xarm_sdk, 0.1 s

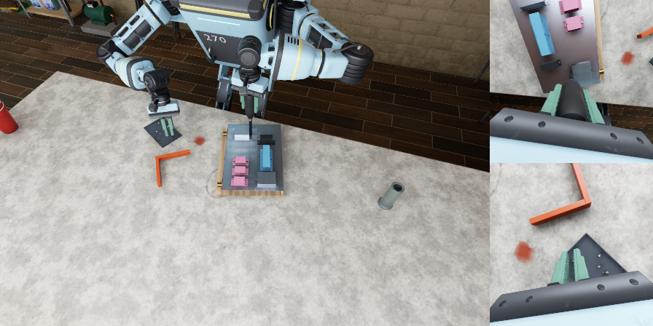R 495 -108 42, 34 19 -92, 48 -88 0, 11. L 402 203 185, 2 0 -100, -12 -99 0, 37. Base. Camera 1093 458 857, -55 -23 -81, -34 94 -3
right.set_servo_cartesian([494.7, -107.9, 41.5, 179.9, -23.0, 28.5])
right.set_gripper_position(83)
left.set_servo_cartesian([402.0, 202.9, 184.6, -179.8, -1.0, -6.8])
left.set_gripper_position(287)
base.move(0.0, 0.0, 0.0)

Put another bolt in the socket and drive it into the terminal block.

right.set_servo_cartesian([494.8, -108.1, 41.6, 179.9, -23.0, 28.5])
left.set_servo_cartesian([401.6, 200.1, 184.6, -179.8, -0.7, -6.9])
left.set_gripper_position(211)
base.move(0.0, -0.1, 0.0)
